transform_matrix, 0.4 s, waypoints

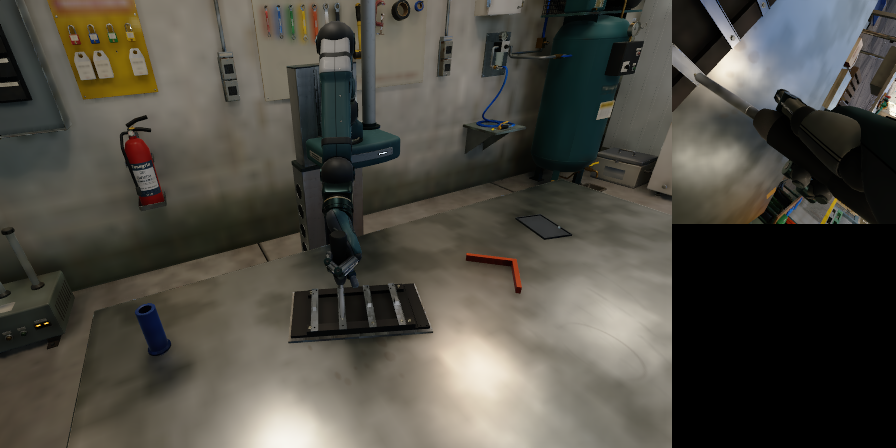R 668 -347 176, 29 -82 -49, 81 48 -33, 0, tips 66 96 78, 22 35 76, 5 33 70. Base. Camera 1212 -543 600, -81 35 -47, 42 91 -5
matrix: -0.511 0.808 0.293 0.668 0.295 0.484 -0.824 -0.347 -0.807 -0.334 -0.486 0.176; gripper: 0.000; thumb: 0.066 0.096 0.078; index: 0.022 0.035 0.076; middle: 0.005 0.033 0.070
base: 0.000 0.000 0.000

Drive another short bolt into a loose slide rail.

matrix: -0.510 0.809 0.291 0.672 0.297 0.483 -0.824 -0.348 -0.807 -0.334 -0.487 0.168; thumb: 0.065 0.095 0.080; index: 0.022 0.035 0.070; middle: 0.005 0.036 0.063
